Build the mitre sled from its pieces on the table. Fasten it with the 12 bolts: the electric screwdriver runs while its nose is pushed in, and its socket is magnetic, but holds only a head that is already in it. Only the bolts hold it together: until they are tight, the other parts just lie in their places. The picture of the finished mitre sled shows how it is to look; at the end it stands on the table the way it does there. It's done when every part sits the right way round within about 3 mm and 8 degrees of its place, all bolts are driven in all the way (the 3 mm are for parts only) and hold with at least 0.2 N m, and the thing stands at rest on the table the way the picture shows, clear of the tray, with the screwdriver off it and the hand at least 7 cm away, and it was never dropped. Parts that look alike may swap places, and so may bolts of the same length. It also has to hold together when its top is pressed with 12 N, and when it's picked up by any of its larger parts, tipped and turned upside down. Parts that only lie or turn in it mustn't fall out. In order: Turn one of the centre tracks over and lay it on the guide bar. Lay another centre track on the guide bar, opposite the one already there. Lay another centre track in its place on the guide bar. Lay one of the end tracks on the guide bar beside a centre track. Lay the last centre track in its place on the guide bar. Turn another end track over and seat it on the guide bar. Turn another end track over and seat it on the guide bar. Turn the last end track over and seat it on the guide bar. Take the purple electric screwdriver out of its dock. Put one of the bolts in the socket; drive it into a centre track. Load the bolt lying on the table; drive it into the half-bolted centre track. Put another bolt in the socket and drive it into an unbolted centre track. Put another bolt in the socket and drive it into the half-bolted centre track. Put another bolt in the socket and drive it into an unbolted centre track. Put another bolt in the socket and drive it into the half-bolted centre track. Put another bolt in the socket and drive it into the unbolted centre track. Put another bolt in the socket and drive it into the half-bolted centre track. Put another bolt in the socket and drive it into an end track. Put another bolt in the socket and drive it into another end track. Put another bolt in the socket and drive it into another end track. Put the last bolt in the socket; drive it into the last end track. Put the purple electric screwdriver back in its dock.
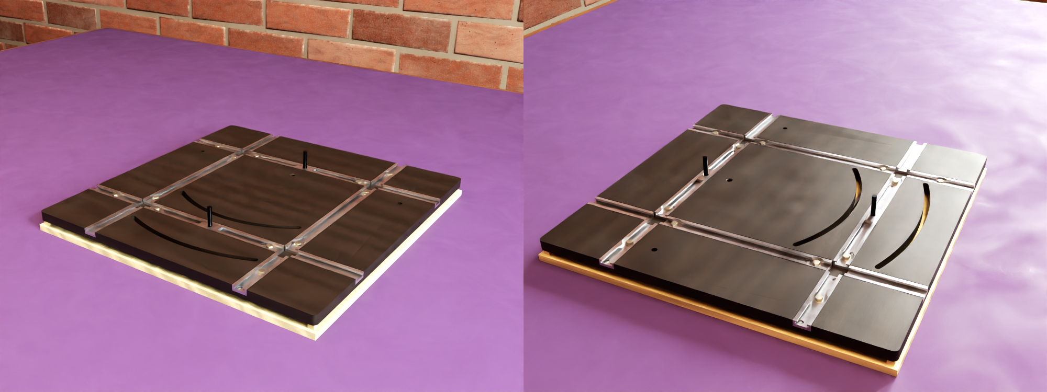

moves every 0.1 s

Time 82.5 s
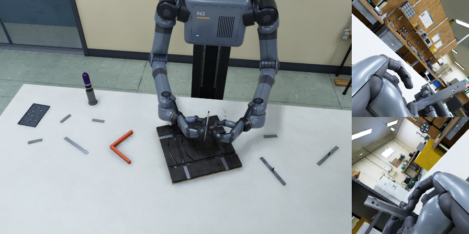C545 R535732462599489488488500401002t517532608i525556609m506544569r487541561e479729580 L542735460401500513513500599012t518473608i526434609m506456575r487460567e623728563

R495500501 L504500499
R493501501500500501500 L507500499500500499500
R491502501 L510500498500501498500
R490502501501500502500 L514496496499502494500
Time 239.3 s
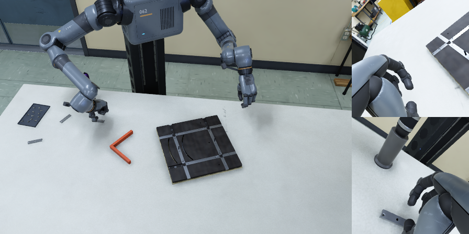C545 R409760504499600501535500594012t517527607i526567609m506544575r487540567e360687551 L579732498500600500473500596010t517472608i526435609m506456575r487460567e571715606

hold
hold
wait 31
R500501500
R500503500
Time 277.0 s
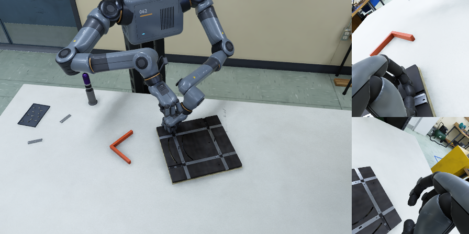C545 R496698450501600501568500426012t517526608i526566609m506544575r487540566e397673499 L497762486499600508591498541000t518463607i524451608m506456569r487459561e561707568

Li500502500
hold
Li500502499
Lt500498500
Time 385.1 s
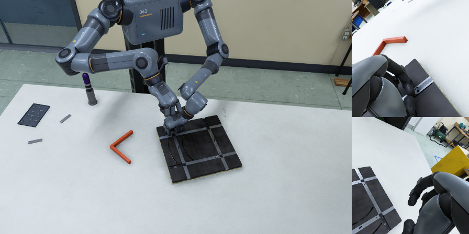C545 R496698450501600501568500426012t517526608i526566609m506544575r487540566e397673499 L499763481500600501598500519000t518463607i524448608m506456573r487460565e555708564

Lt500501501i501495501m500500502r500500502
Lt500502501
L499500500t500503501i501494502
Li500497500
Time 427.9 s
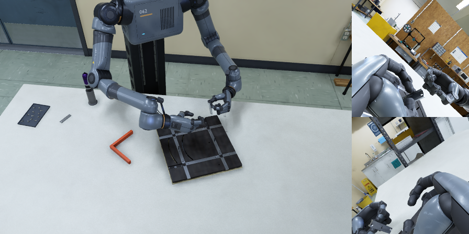C545 R525729474562539568574500433013t518526608i526566609m506544575r487540567e413714521 L542736495408510463463506593000t517466608i525442609m506456569r487459562e553724621

R488481490478500520500 L498509499504520490500
R488482491479500519500 L499508499503518490500
R488483491478500519500 L499507499502517489500
R488482490478500519500 L499506499501515489500
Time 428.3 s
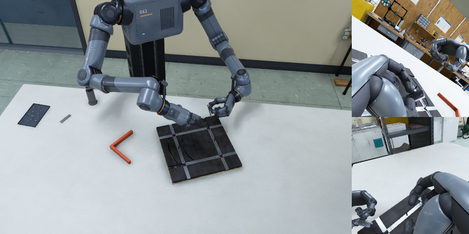C545 R519723470545575548574500432013t518526608i526566609m506544575r487540567e406705513 L540741495404526491492506600000t517466608i525442609m506456569r487459562e563720610

R487480488480501519500 L500504499501513489500
R486479487481501518500 L499502500500512489500
R483477484483502516500 L499501500499511488500
R479475482485502515500 L498501499499510489500
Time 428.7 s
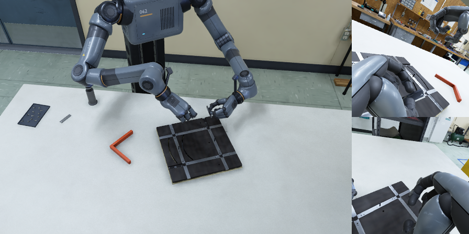C545 R511714463523595523572500431013t518526608i526566609m506544575r487540567e404695506 L540743496410542508511506599000t517466608i525442609m506456569r487459562e569716603

R475471479487503513500 L499502499499509489500
R475471478489503511500 L498502500499509489500
R478475481491503509500 L498501500498510489500
R483481485494502507500 L498501500498510489500
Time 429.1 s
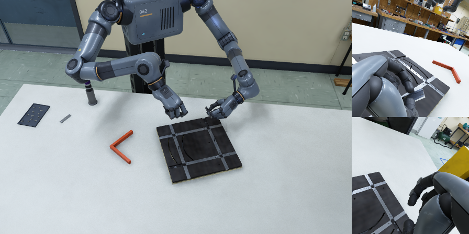C545 R500703453506600505569499427013t518526608i526566609m506544575r487540567e402686501 L540744496420556519527505596000t517466608i525442609m506456569r487459562e572713598

R489487489496501505500 L498501500497510489500
R494493493497501503500 L497501500497510489500
L497501500496510490500
R499500500 L498501499496509490500
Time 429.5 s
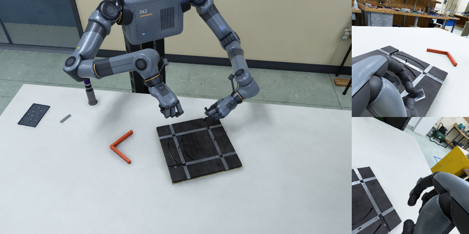C545 R497699449502600501568499426013t518526608i526566609m506544575r487540567e401683500 L540745496434570528542504591000t517466608i525442609m506456569r487459562e574710593

L498502499496509490500
L498502500495510490500
L498502501495510490500
L498501501495510490500
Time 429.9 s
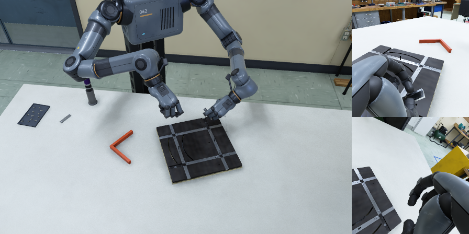C545 R496699449502600501568499426013t518526608i526566609m506544575r487540567e401683500 L539747496449581531555503584000t517466608i525442609m506456569r487459562e575708590

L498501501494510491500
L498502501494510491500
L498503501494509491500
L497502500493509492500
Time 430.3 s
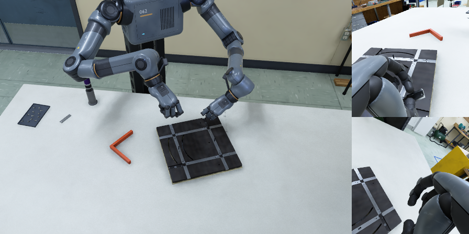C545 R496699450502600501568499426013t518526608i526566609m506544575r487540567e401683500 L539748497466589529567501574000t517466608i525442609m506456569r487459562e576706588

L497501500492510492500
L498502501492510492500
L498502502493510492500
L498502502492510492500
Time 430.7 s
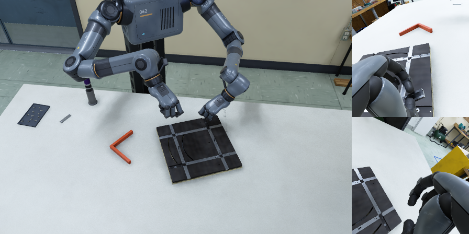C545 R497699450502600501568499426013t518526608i526566609m506544575r487540567e401683500 L539749497481596522578500563000t517466608i525442609m506456569r487459562e577706588

L497502502492510493500
L498503502492509493500
L498504502492509494500
L498506502492508495500
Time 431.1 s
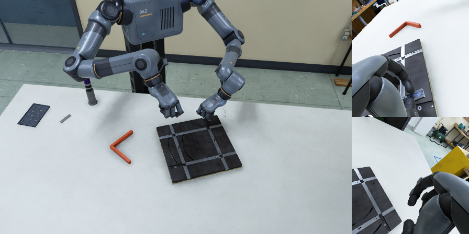C545 R496699450502600501568499426013t518526608i526566609m506544575r487540567e401683500 L538751497494599512586499551000t517466608i525442609m506456569r487459562e578705589

L499508501493507496500
L500511501496505497500
L500512500497503498500
L499511500
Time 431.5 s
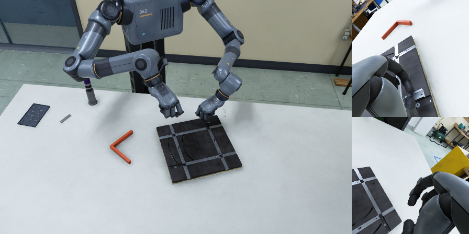C545 R497699450502600501568499426013t518526608i526566609m506544575r487540567e401683500 L538755497499600504590499544000t517466608i525442609m506456569r487459562e577706590

L499508501
L500504500
L500501500
hold
hold
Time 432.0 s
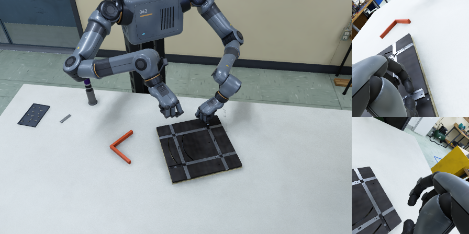C545 R497699450502600501568499426013t518526608i526566609m506544575r487540567e401683500 L538757497499600504590499544000t517466608i525442609m506456569r487459562e577707591

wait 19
Li500502500
hold
hold
hold
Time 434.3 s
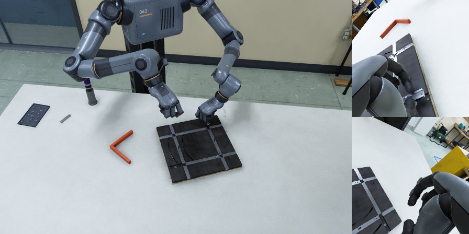C545 R497699450502600501568499426013t518526608i526566609m506544575r487540567e401683500 L538757497499600504590499544000t517466608i525442610m506456569r487459562e577707591

Li500503498
hold
hold
hold
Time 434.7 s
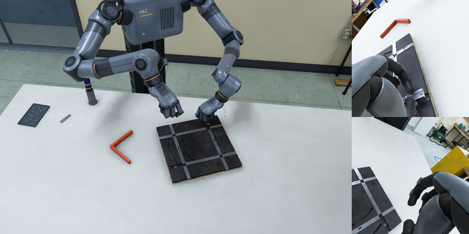C545 R497699450502600501568499426013t518526608i526566609m506544575r487540567e401683500 L538757497499600504590499544000t517466608i525442609m506456569r487459562e577707591

hold
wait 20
L500501500
L500502500500501500500
L500503500
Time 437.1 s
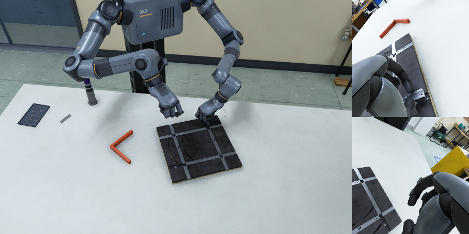C545 R497699450502600501568499426013t518526608i526566609m506544575r487540567e401683500 L538758497499600504590499543000t517466608i525442609m506456569r487459562e577707590

L500504501t500497499
L499505501499500500500
L500505501
L500505501
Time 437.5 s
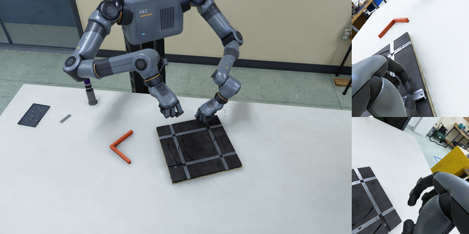C545 R497699450502600501568499426013t518526608i526566609m506544575r487540567e401683500 L538760497499600503590499543000t517466608i525442609m506456569r487459562e576708591

L500505500500501500500
L500505500
L500505500
L500505500
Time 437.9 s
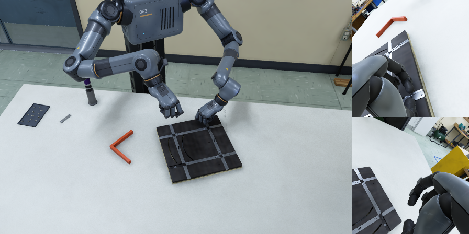C545 R497699450502600501568499426013t518526608i526566609m506544575r487540567e401683500 L538762497499600503591499542000t517465608i525443609m506456569r487459562e576708591

L500503500
L500500500
L499499500
hold
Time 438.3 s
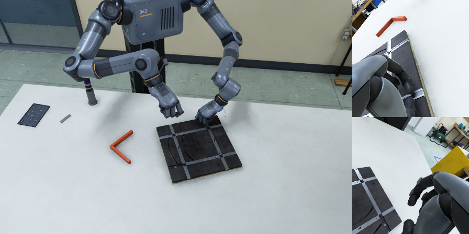C545 R497699450502600501568500426013t518526608i526566609m506544575r487540567e401683500 L538763497499600503591499542000t517464607i525445608m506456569r487459562e576708591

hold
hold
L500500500
hold
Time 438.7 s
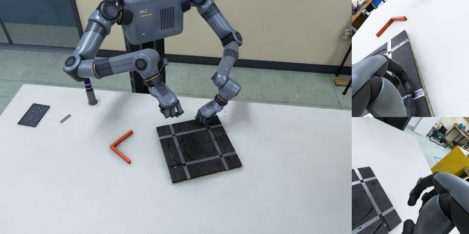C545 R497699450502600501568499426013t518526608i526566609m506544575r487540567e401683500 L538763497499600503591499542000t517464607i525445608m506456569r487459562e576708591

hold
hold
hold
hold
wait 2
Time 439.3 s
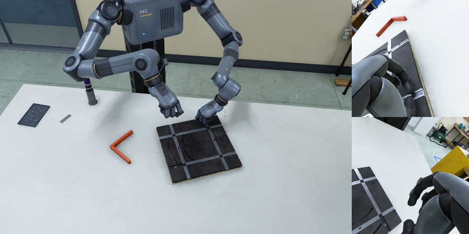C545 R497699450502600501568499426013t518526608i526566609m506544575r487540567e401683500 L538763497499600503591499542000t517464607i525445608m506456569r487459562e576708591

hold
Li500501500
hold
Lt500499500
hold
Lt500499500i500501500
hold
Lt500499500
Li500501500
Lt500499500
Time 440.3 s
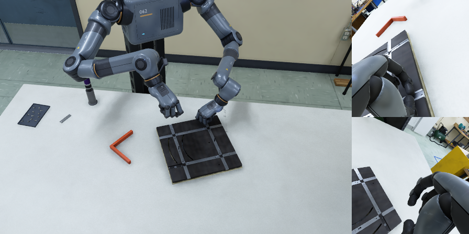C545 R497699450502600501568499426013t518526608i526566609m506544575r487540567e401683500 L538763497499600503591499542000t517461607i524447608m506456569r487459562e576708591

hold
Lt500499500i500501500
hold
hold
Lt500499500
Li500501500
hold
hold
Lt500498499
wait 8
L500500499
L500501499
hold
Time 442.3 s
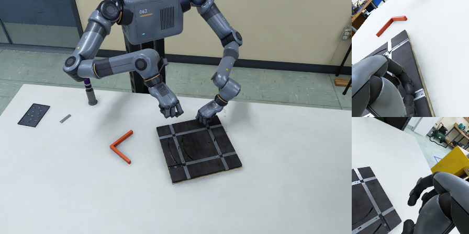C545 R497699450502600501568499426013t518526608i526566609m506544575r487540567e401683500 L538763497499600503591499542000t517460607i524448608m506456569r487459562e575708590

L500501500t501500500
Lt500504501i500496501m500500502r500501502
L500501500t500510502i501490501m500500505r500501504
Lt500512501i501488501m500500506r500501505
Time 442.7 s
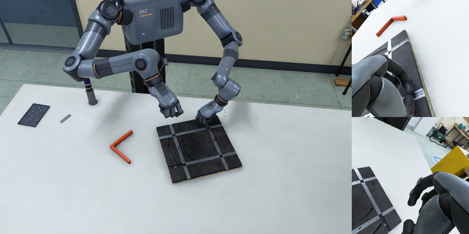C545 R496699450502600501568499426013t518526608i526566609m506544575r487540567e401683500 L538763497499600503591499542000t517462607i525445608m506456571r487460563e575708590

Lt500511501i501490501
Lt500509501i501493501
Li501495501
hold
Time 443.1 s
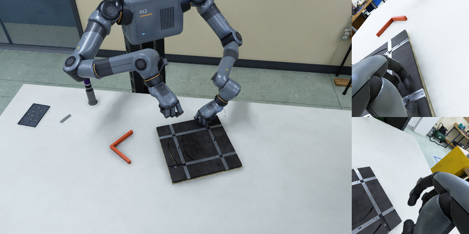C545 R496699450502600501568499426013t518526608i526566609m506544575r487540567e401683500 L538763497499600503591499542011t518473607i526435609m506456575r487460567e575708590

L500501500i500499500
Lt500498500i500503500m500500499r500500499
Lm500500497r500500497
hold
Lt500498500m500500497r500500497
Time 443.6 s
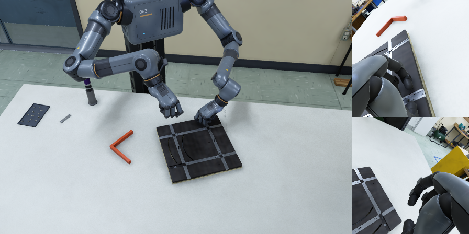C545 R496699450502600501568499426013t518526608i526566609m506544575r487540567e401683500 L538763497499600503591499542009t518472607i525437608m506456572r487460564e575708590

Lm500500497r500500498
L500500501m500500497r500499498
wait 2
Li500499500m500500501r500500501
Lm500500502
Lr500500502
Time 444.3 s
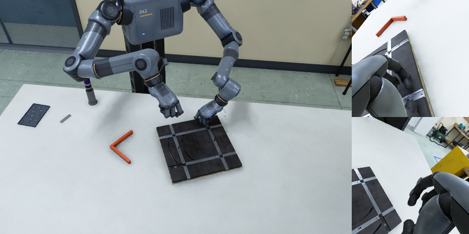C545 R497699450502600501568499426013t518526608i526566609m506544575r487540567e401683500 L538763497499600503591499542008t518471607i525436608m506456571r487459563e575708591

Lm500500502
Lm500500502r500500502
Lt500501500
hold
Lm500500501
hold
hold
hold
Lr500501501
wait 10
L500499500
L500496500500499500500
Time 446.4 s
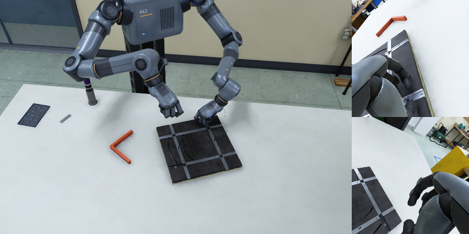C545 R497699450502600501568499426013t518526608i526566609m506544575r487540567e401683500 L538763497499600503591499542009t518472607i526436608m506456573r487460566e575708591

L503491499500497500500
L506487500500495499500i500499501m500500502r500500501
L510483500500490499500
L515481501500485500500i500499500m500500501
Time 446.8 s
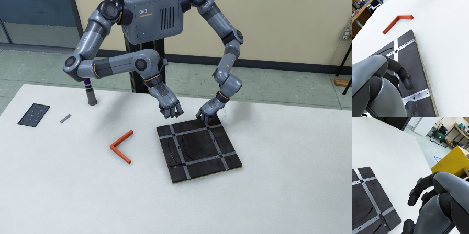C545 R496699449502600501568500426013t518526608i526566609m506544575r487540567e401683500 L541757497500600503586498550009t518472607i526436609m506456575r487460567e577707593

L520481501499480500500
L524482502499476500500
L527482501500473500500
L528482500500472500500
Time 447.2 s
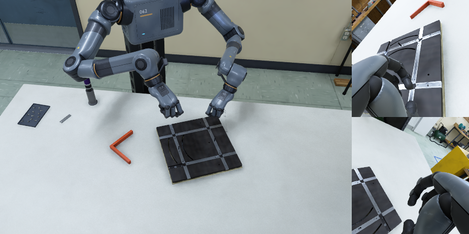C545 R497699450502600501568499426013t518526608i526566609m506544575r487540567e401683500 L551749497499600502563499577009t518472607i526435609m506456575r487460567e580707602

L528482500499472499500
L528483501500472499500
L528483501500472499500
L528483501500472499500
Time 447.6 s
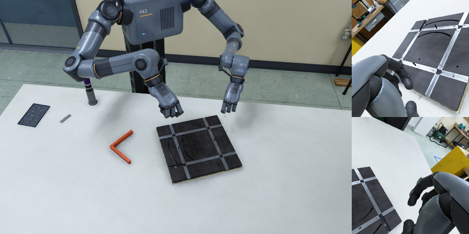C545 R497699450502600501568499426013t518526608i526566609m506544575r487540567e401683500 L564741497499600501525499597009t518472607i526435609m506456575r487460567e580707608

L527483500500473499500
L525483499500474499500
L521486499500478499500
L518489500500482499500
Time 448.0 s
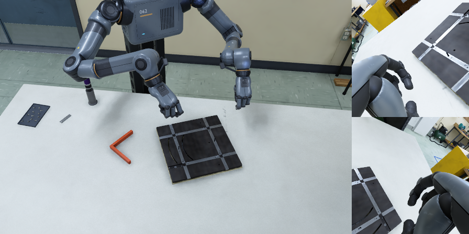C545 R497699450502600501568499426013t518526608i526566609m506544575r487540567e401683500 L575734497499600501486499599009t518472607i526435609m506456575r487460567e578709608

L513493500500488500500
L507495500500493500500
L503498500500496499500
L501499500
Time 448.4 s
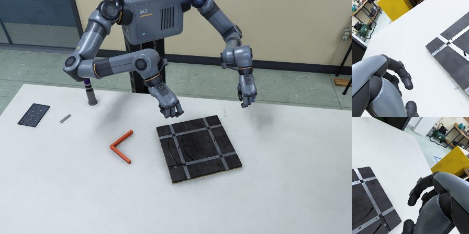C545 R497699450502600501568499426013t518526608i526566609m506544575r487540567e401683500 L579732497500600501473499596009t518472607i526435609m506456575r487460567e578709607

hold
hold
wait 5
R498500500 L498500498500501500500 B500500495
R493500499500501500500 L495500495500502500500 B500500486
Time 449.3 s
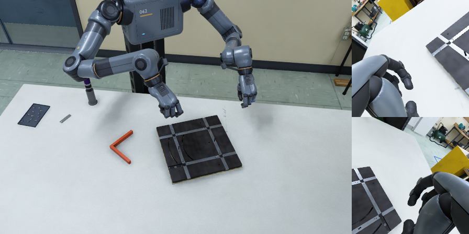C545 R496699450502600501568500426013t518526608i526566609m506544575r487540567e401683501 L579732497500600501474499597009t518472607i526435609m506456575r487460567e578709607

R485500497500503500500 L489500490500503500500 B500500475
R478500496500504500500 L484500486500504500500 B500500465
R475500497500504500500 L482499484500504500500 B500500457
R477500499500504500500 L482499486500504500500 B500500450
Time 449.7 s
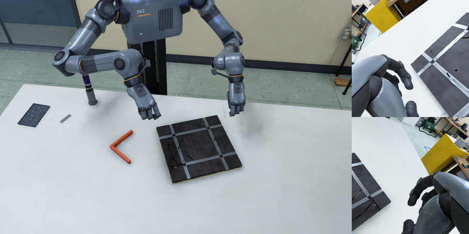C545 R473699447501600500556500417013t518526608i526566609m506544575r487540567e385683511 L561732482500600501489499599009t518472607i526435609m506456575r487460567e576709591

R480500500500504500500 L485499489500503500500 B500500444
R483499501500503500500 L486500492500503500500 B500500438
R484499502500503500500 L487500493500503500500 B500500432
R485500503500503500500 L486500494500503500500 B500500427
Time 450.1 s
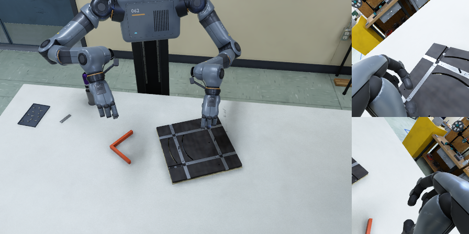C545 R435699450502600500535499406013t518526608i526566609m506544575r487540567e365682533 L530732463500600501512499599009t518472607i526435609m506456575r487460567e569709566

R487500503500502500500 L487499495 B500500423
R489500504500502500500 L490499497499502500500 B500500421
R492499504 L492500498 B500500418
R495500503500501500500 L494500500500501500500 B500500419
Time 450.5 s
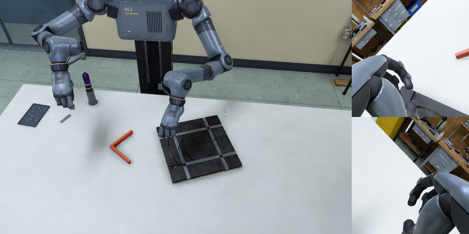C545 R395699465502600499508499400013t518526608i526566609m506544575r487540567e349682563 L490732452500600501538499592009t518472607i526435609m506456575r487460567e555709541

B500500419
L501500500 B500500421
R502499499 L503500500 B500500425
R505499497500499500500 L506499500500499500500 B500500429
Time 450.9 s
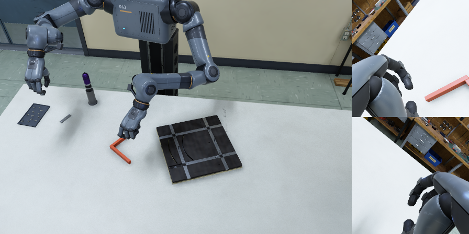C545 R364699487502600499484499401013t518526608i526566609m506544575r487540567e342682593 L452732451501600501560499580009t518472607i526435609m506456575r487460567e537709522

R508500494500498500500 L509499499500498500500 B500500434
R509500492500498500500 L511500498500498500500 B500500440
R510500491500498500500 L513501498500498500500 B500500447
R511499489500497500500 L516500497500497500500 B500500455
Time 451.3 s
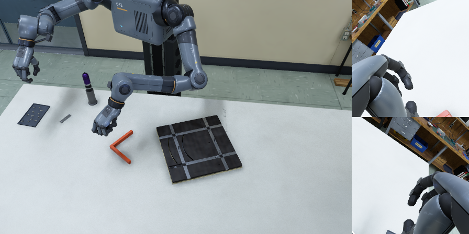C545 R347699505502600499468499405013t518526608i526566609m506544575r487540567e343682613 L428732456501600501572499570009t518472607i526435609m506456575r487460567e523709512

R512500487500496500500 L518499495500496500500 B500500463
R513500485500496500500 L518500495500496500500 B500500472
R513500483500497501500 L520501494500497500500 B500500481
R513499482500497501500 L521500494500497500500 B500500490
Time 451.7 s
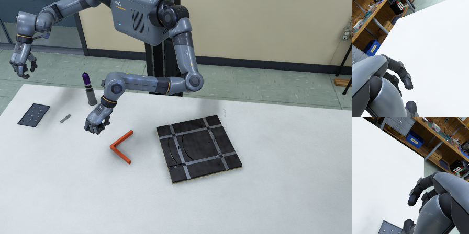C545 R343699510501600499465499406013t518526608i526566609m506544575r487540567e344683618 L423732458501600500574499567009t518472607i526435609m506456575r487460567e520709509

R514499483500496500500 L521500494500496500500
R513500486500496500500 L518500495500496500500
R509500490 L513500497
R504500494500499500500 L507500498500499500500
